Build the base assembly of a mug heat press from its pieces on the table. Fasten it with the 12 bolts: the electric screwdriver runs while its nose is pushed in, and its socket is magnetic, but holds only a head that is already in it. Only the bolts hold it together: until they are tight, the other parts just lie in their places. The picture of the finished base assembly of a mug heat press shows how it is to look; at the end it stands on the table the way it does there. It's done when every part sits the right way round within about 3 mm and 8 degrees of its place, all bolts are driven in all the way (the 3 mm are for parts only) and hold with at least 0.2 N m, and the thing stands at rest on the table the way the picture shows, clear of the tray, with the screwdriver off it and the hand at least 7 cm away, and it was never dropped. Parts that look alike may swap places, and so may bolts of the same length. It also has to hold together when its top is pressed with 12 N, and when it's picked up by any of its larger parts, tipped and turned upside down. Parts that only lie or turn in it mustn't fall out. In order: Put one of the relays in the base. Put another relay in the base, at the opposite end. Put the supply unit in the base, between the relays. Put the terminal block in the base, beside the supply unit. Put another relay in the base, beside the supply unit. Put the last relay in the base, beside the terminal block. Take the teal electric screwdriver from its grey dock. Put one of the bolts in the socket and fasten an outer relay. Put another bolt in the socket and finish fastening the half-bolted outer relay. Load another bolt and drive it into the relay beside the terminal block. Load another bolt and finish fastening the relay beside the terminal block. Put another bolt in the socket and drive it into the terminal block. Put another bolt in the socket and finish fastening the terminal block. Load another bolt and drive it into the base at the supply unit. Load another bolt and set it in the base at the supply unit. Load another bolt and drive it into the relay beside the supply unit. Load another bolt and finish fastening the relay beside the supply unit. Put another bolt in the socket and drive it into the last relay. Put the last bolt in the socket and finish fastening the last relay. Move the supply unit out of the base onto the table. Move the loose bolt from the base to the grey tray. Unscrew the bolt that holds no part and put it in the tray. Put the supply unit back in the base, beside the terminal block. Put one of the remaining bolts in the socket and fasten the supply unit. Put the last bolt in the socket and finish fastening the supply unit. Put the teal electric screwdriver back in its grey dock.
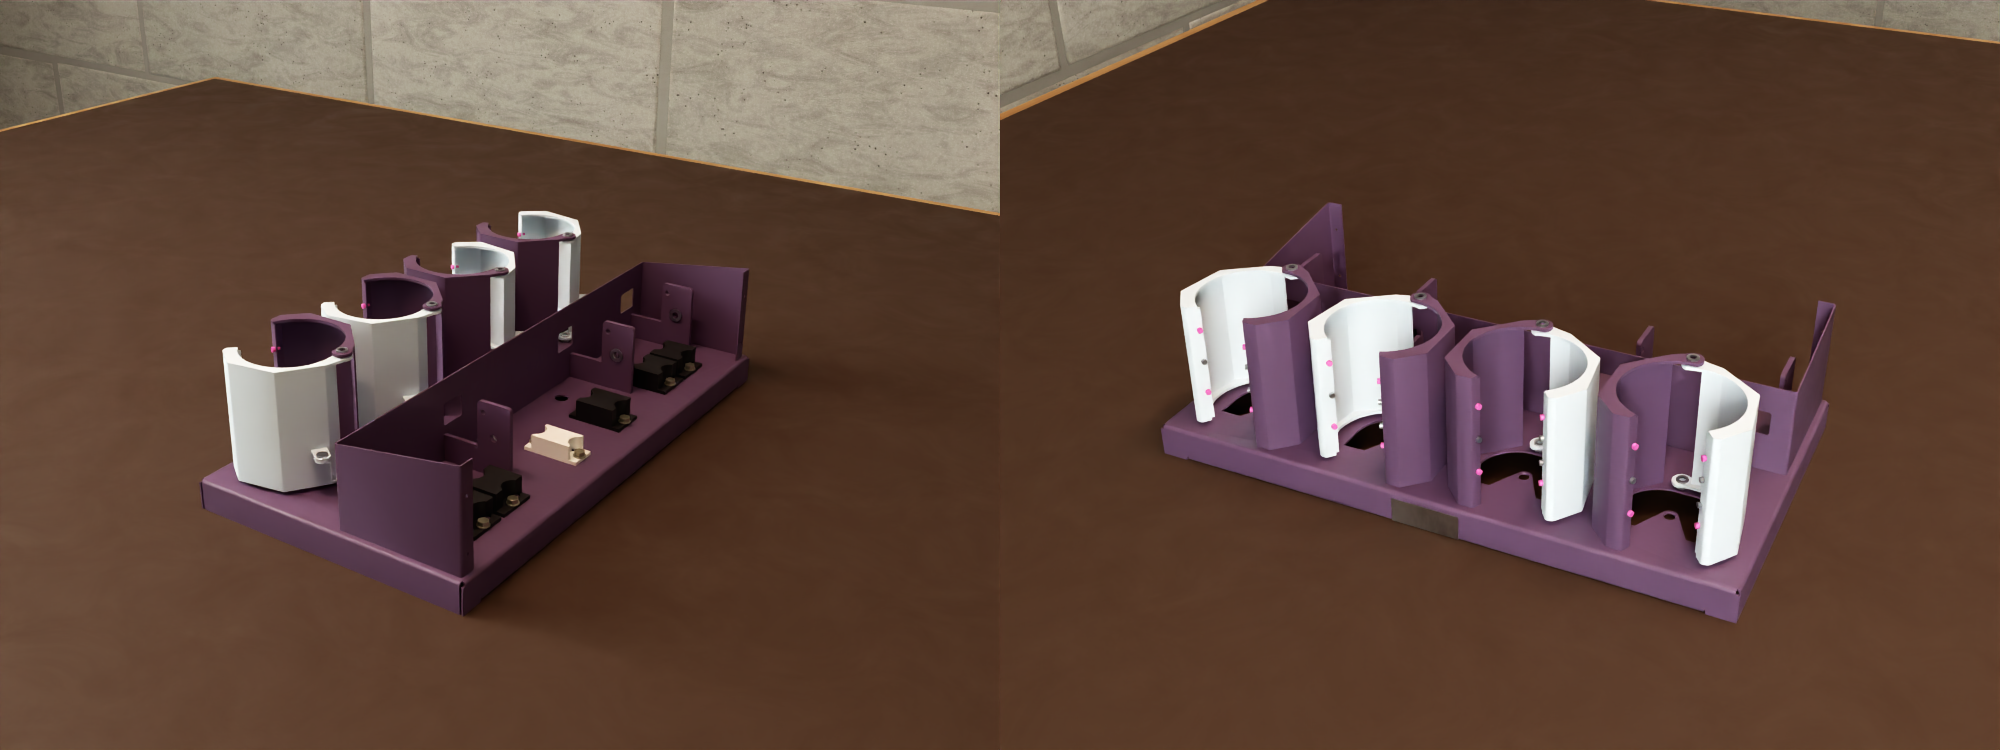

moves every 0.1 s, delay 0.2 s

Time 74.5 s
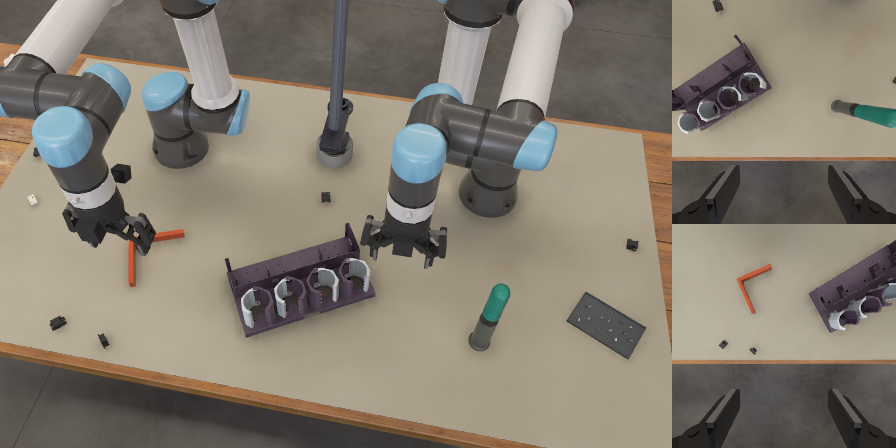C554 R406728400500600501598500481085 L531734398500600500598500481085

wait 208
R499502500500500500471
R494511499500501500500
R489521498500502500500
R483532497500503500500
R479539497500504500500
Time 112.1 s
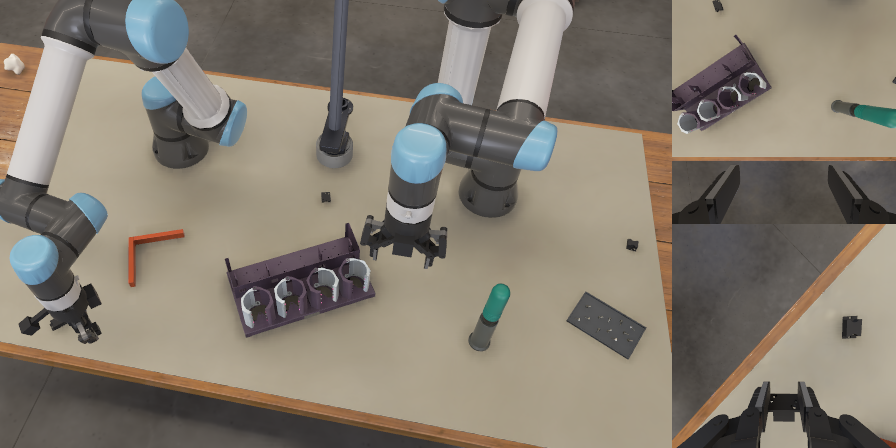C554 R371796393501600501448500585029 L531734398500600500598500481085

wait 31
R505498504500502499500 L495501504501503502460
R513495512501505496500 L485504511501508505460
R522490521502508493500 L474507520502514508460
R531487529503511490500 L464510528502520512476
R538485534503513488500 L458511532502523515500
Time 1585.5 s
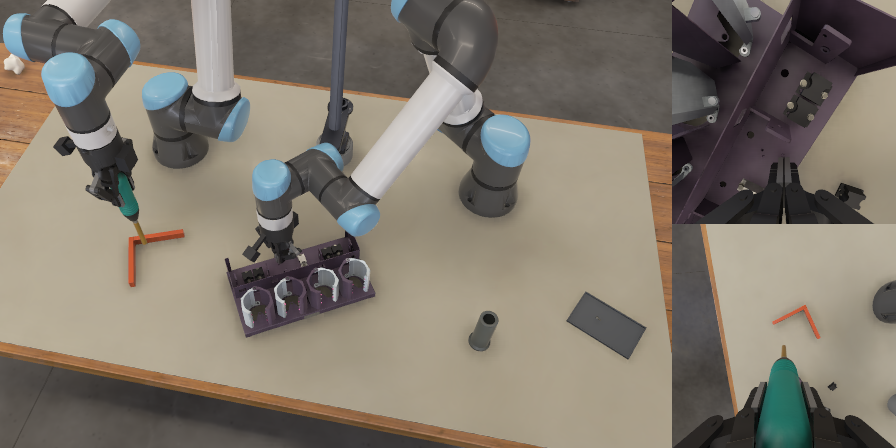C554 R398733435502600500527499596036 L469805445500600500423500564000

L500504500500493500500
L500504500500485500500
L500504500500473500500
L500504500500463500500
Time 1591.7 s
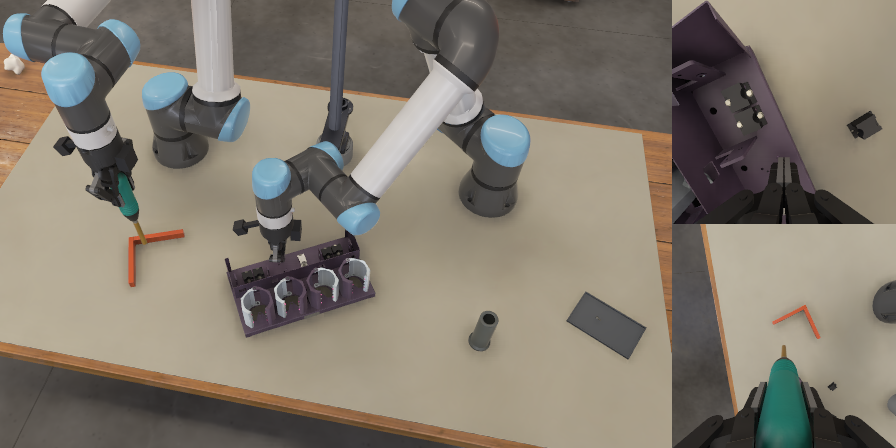C554 R398733435502600500527499596036 L469804445500600500515501599000

L500500500500550500500
L500500500500549500500
L500500500500550500500
L500500500500550500500
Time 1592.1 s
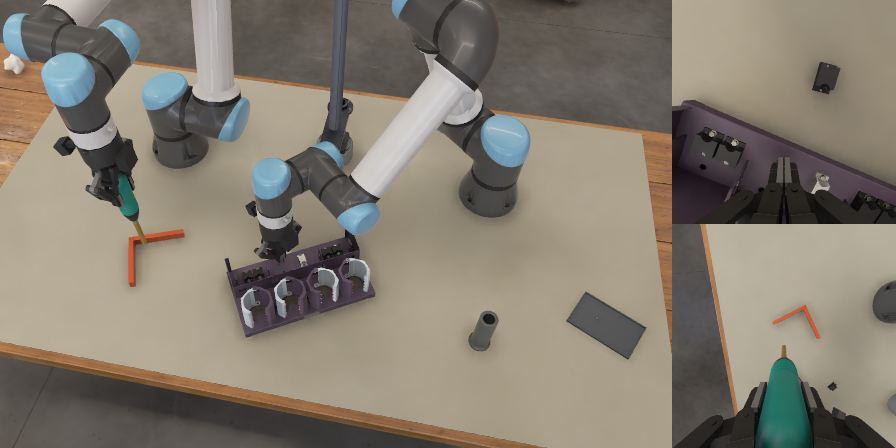C554 R398733435502600500527499596036 L469804445500600500578501562000

L500500500500550500500
L500500500500550500500
L500500500500550500500
L500500500500550499500
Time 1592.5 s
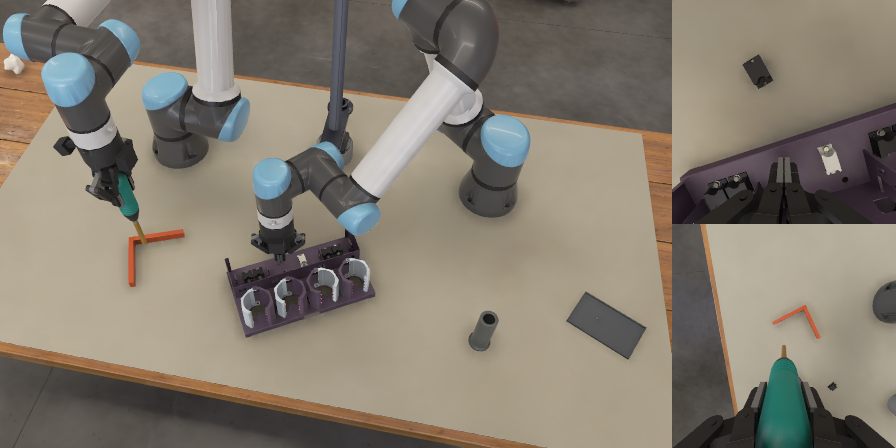C554 R398733435502600500527499596036 L469804445499600500600501492000

L500500500500550499500
L500500500500549500500
L500500500500549500500
L500500500500549500500
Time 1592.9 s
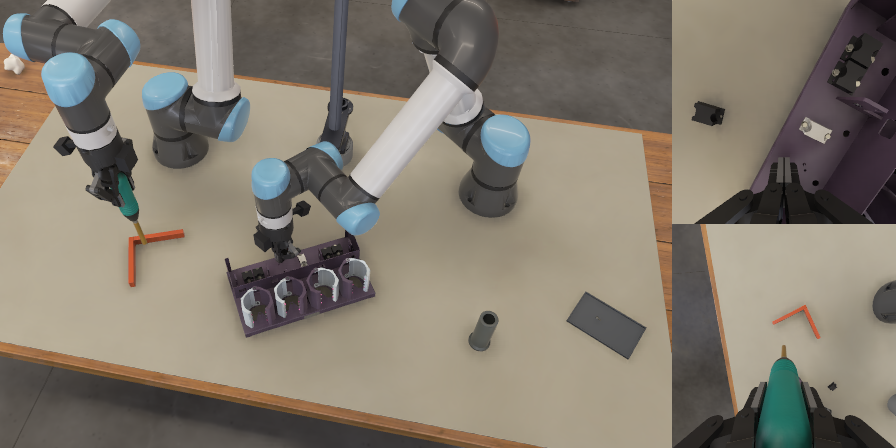C554 R398733435502600500527499596036 L469804445500600500567500426000

L500500500500550500500
L500500500500550500500
L500500500500550500500
L500500500500550500500
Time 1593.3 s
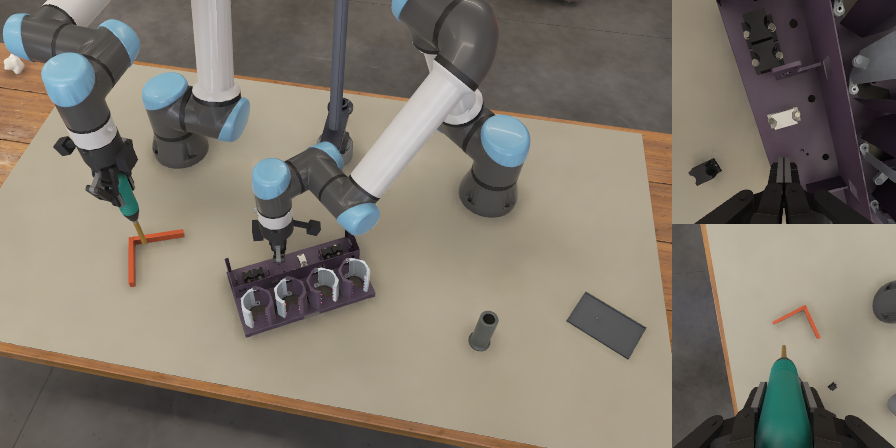C554 R398733435502600500527499596036 L469804445500600500498500400000

L500500500500550500500
L500500500500549500500
L500500500500549500500
L500500500500549500500
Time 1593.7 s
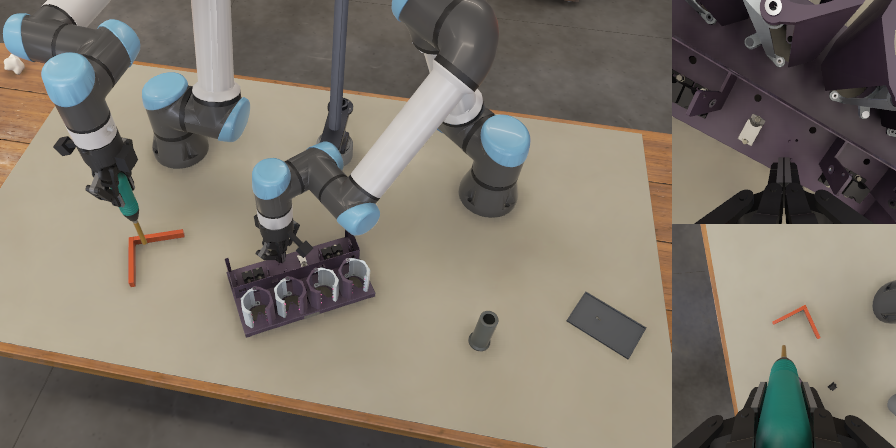C554 R398733435502600500527499596036 L469804445500600500430500429000

L500500500500550500500
L501500500500550500500
L501500500500549500500
L500500500500545500500
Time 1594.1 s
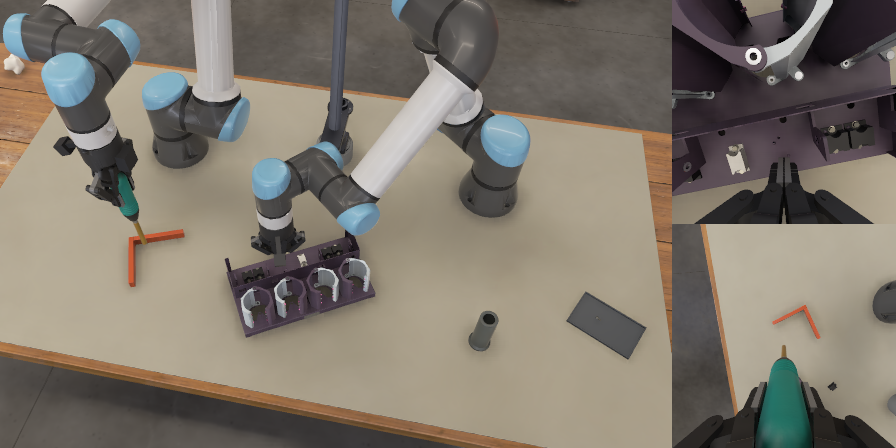C554 R398733435502600500527499596036 L469804445500600500400500496000

L499500500500539500500
L500500500500528500500
L500500500500517500500
L500501500
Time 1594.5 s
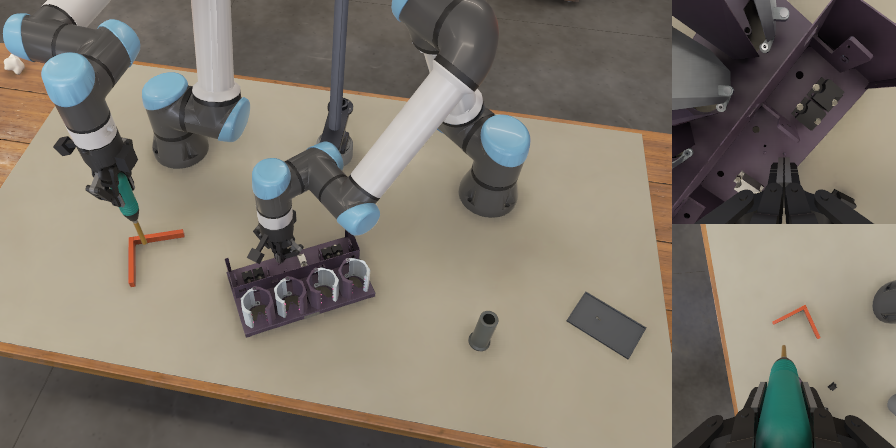C554 R398733435502600500527499596036 L469804445500600500417500556000

L500502500500502500500
L500503500
L500503500
L500503500
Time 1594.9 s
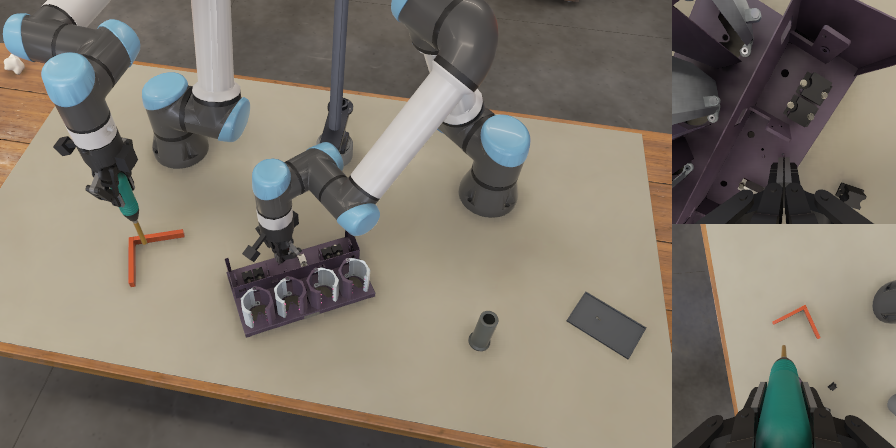C554 R398733435502600500527499596036 L469805445500600499424500564000

L500504500500498500500
L500504500500492500500
L500504500500483500500
L500504500500472500500
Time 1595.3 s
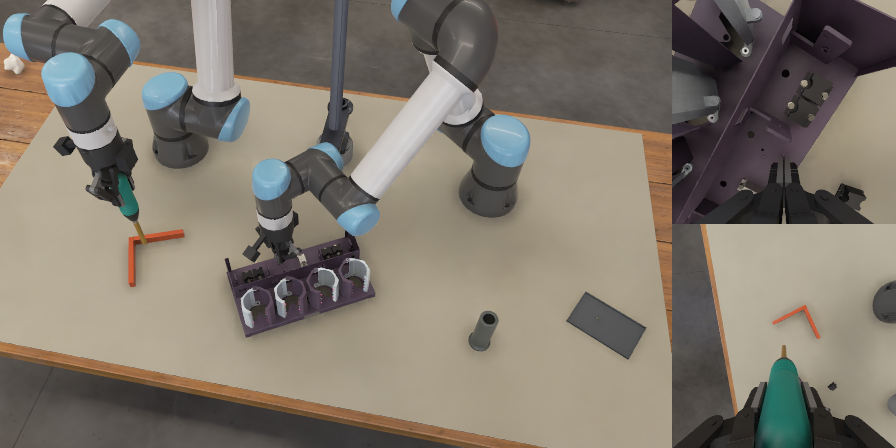C554 R398733435502600500527499596036 L469805445500600499422500562000

L500504500500462500500
L500504500500455500500
L500504500500451500500
L500504500500449500500
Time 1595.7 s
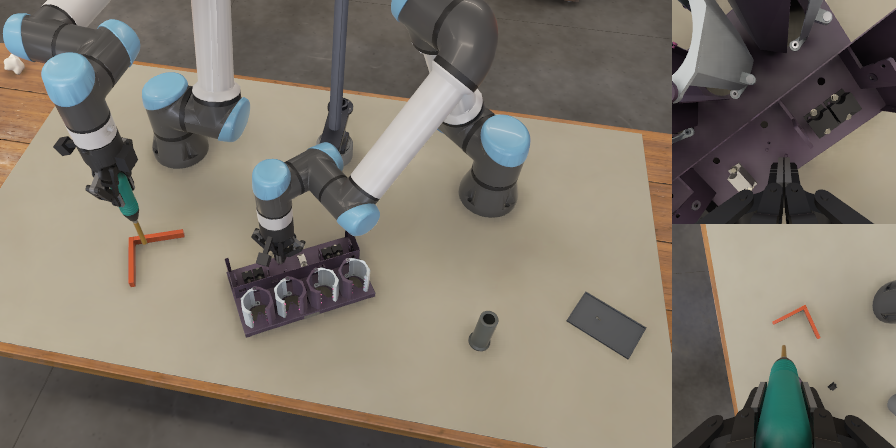C554 R398733435502600500527499596036 L469805445500600500402500521000

L500504500500448500500
L500504500500449500500
L500504500500449500500
L500504500500449500500
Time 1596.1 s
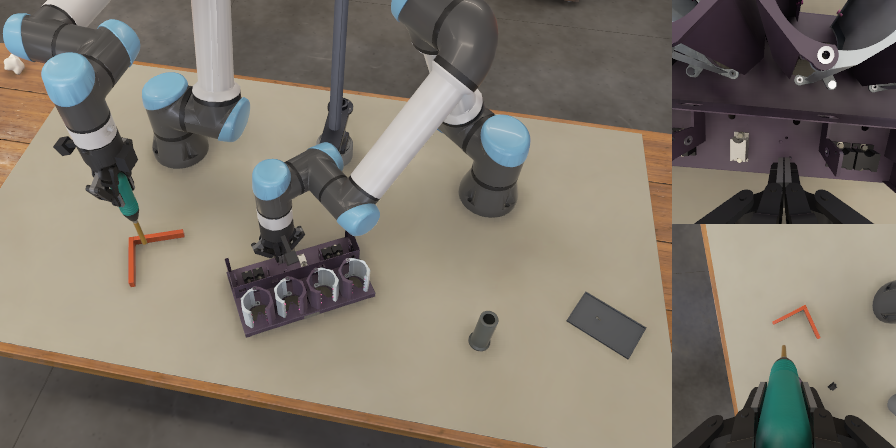C554 R398733435502600500527499596036 L469805445500600500414500449000

L500504500500449500500
L500504500500450500500
L500504500500450500500
L500504500500449500500
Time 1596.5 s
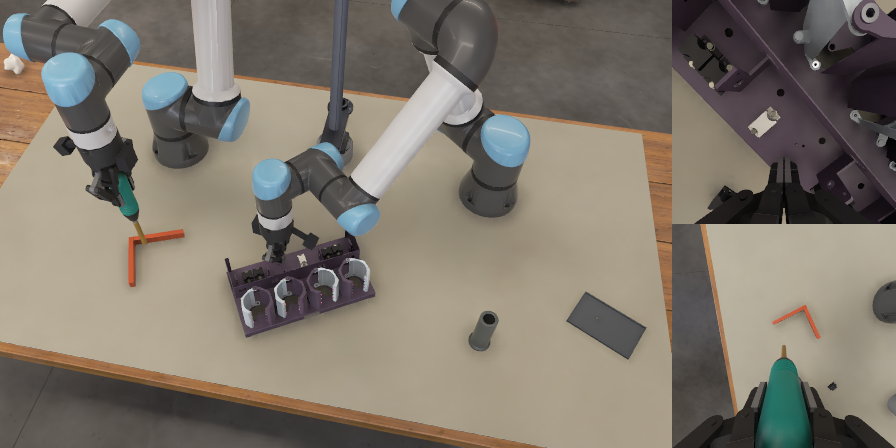C554 R398733435502600500527499596036 L469805445500600500473500404000

L500504500500449500500
L501504500500450500500
L501504500500449500500
L501504500501449500500
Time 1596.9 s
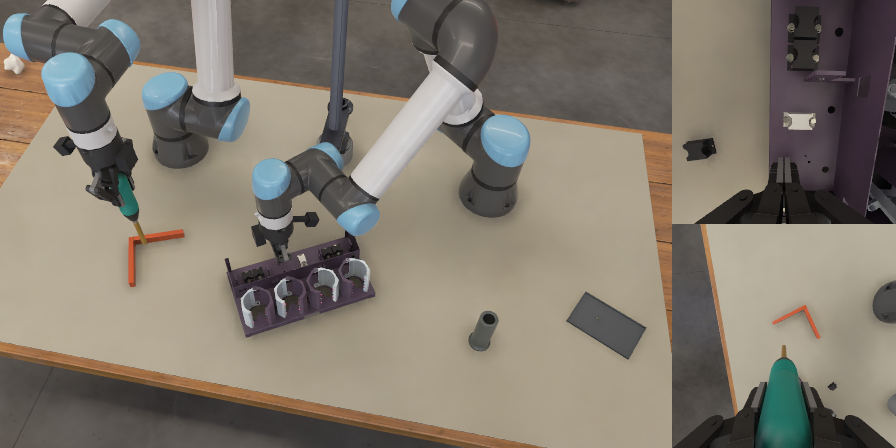C554 R398733435502600500527499596036 L469805445500600499546500411000

L501504500501449500500
L501504500500449499500
L501504500500450499500
L501504500500450500500
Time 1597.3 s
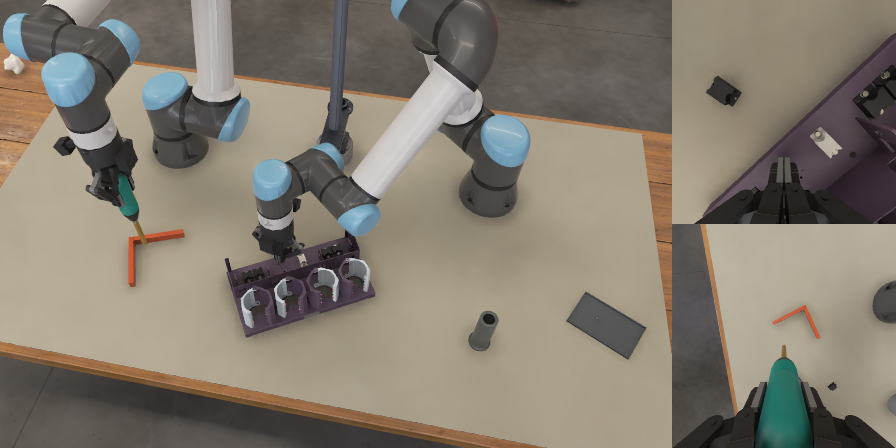C554 R398733435502600500527499596036 L469805445499600500595501468000

L501504500500449500500
L501504500500449500500
L501504500500449500500
L501504501500449500500
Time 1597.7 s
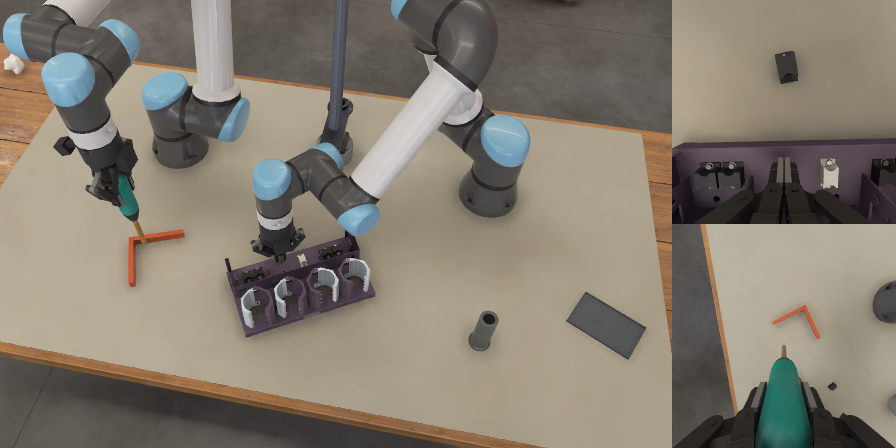C554 R398733435502600500527499596036 L469805445499600500591501540000

L501504501501449500500
L501504501501449500500
L500504500501450499500
L500504501500454499500
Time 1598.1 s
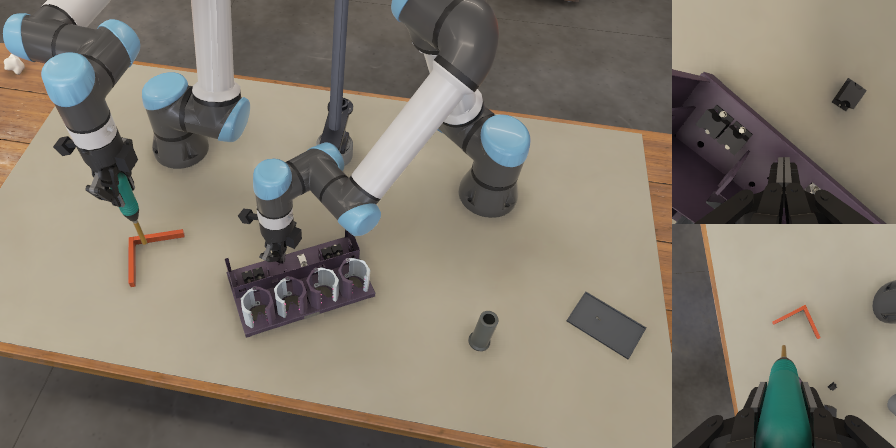C554 R398733435502600500527499596036 L469805445499600500538501592000

L500504501500460500500
L500504501500472500500
L500504501500482500500
L500504501500491500500
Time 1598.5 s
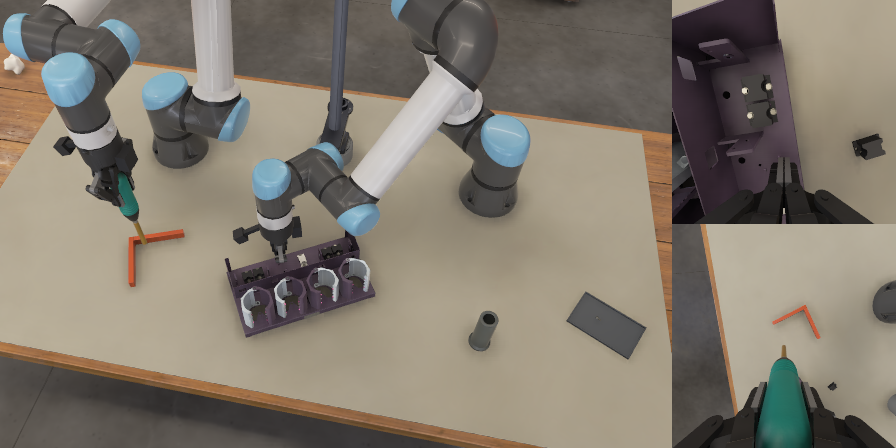C554 R398733435502600500527499596036 L469805445499600500476500597000

hold
hold
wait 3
L500503501
L500501501
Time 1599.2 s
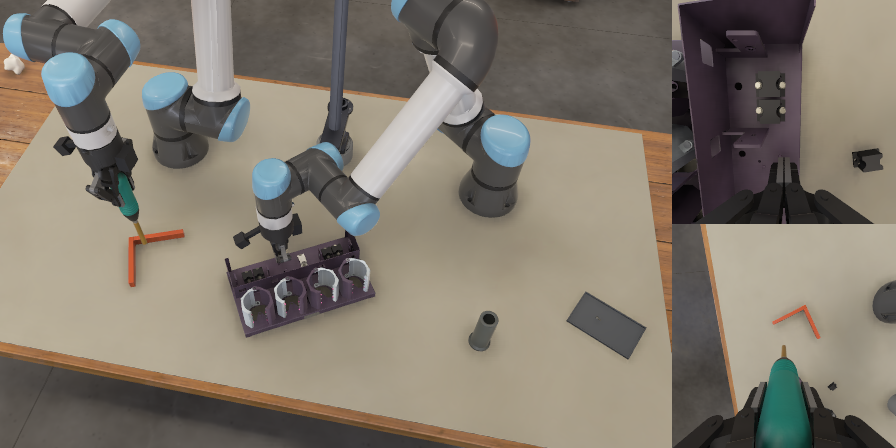C554 R398733435502600500527499596036 L469805445500600499466501594000

L500500501
L500498500
L500497500
hold
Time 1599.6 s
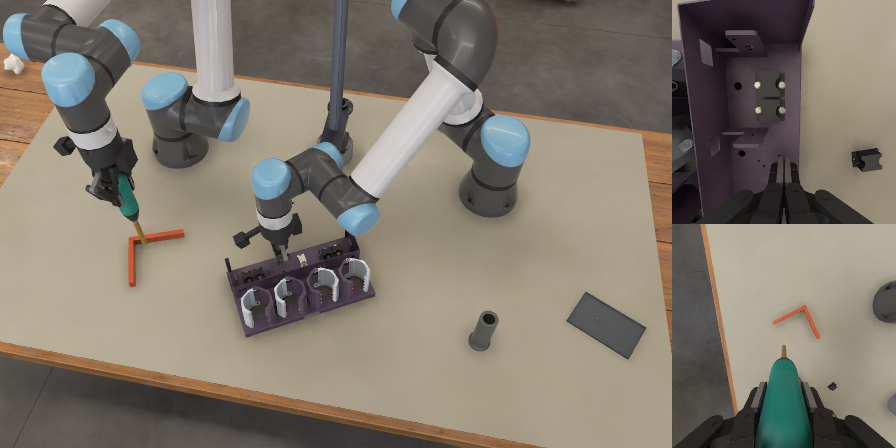C554 R398733435502600500527499596036 L469804445500600499465500594000

L500500500
hold
hold
hold
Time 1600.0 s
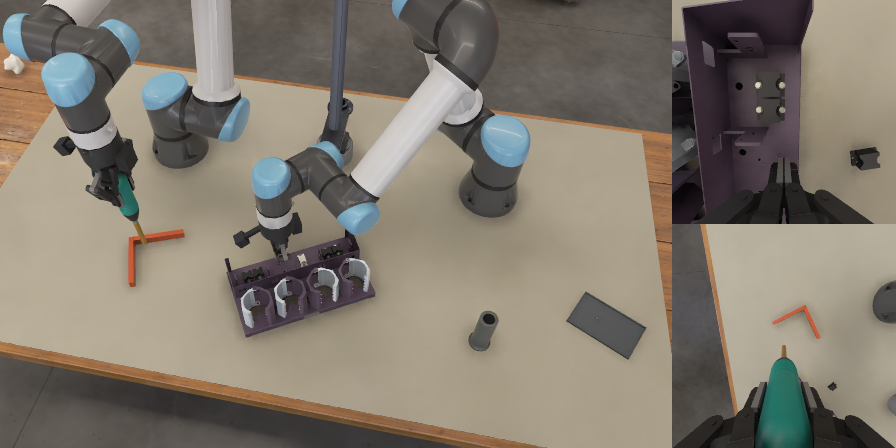C554 R398733435502600500527499596036 L469804445500600500465500594000

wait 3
L500500500500503500500
L500500500500509500500
L500499500500517500500
L500499500500529500500
L500500500500539500500
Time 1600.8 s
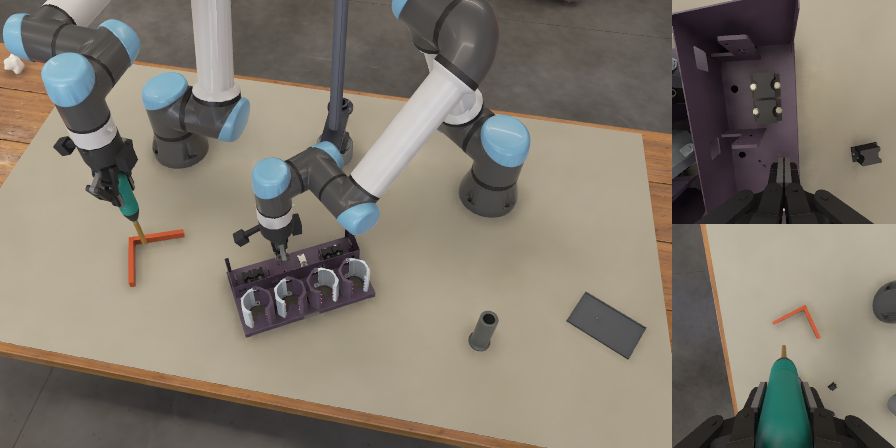C554 R398733435502600500527499596036 L469804445500600500474500597000

L500501500500545500500
L500500500500548500500
L500500500500550500500
L500500500500550500500
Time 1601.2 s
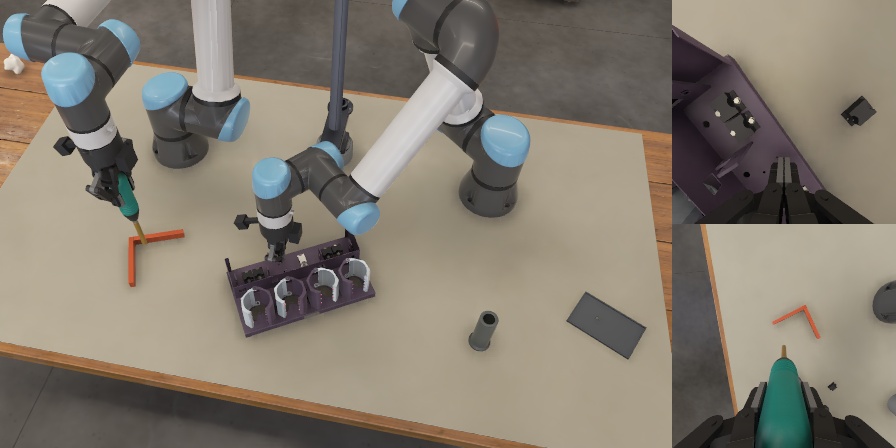C554 R398733435502600500527499596036 L469804445500600499533501594000

L500500500500549500500
L500500500500550500500
L500500500500550500500
L500500500500549500500
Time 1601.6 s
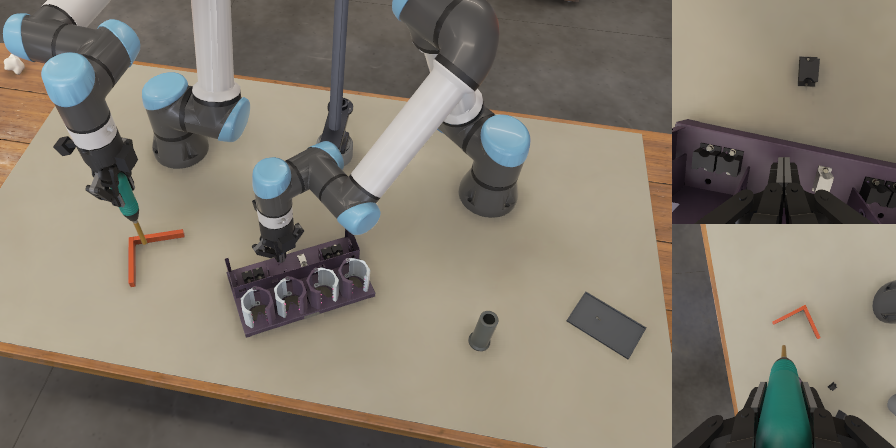C554 R398733435502600500527499596036 L469804445499600500589501545000

L500500500500549500500
L500500500500550500500
L500500500500550499500
L500500499500550499500
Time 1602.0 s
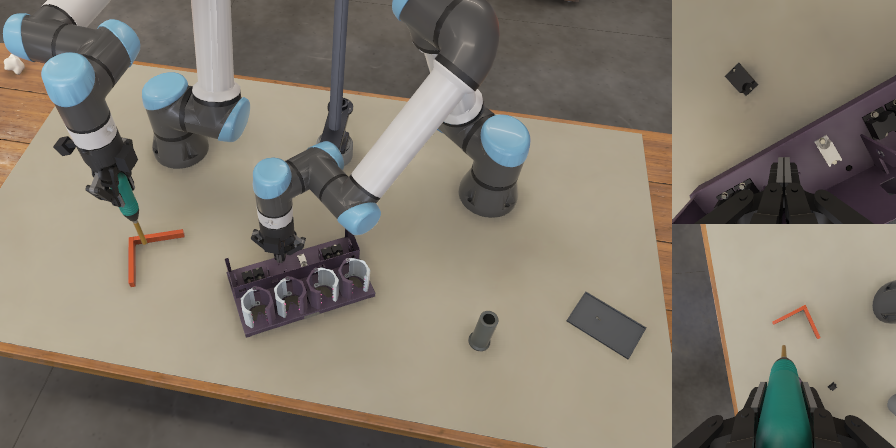C554 R398733435502600500527499596036 L469804445499600500596501472000

L500500500500550500500
L500500500500550500500
L500500500500549500500
L500500500500550500500
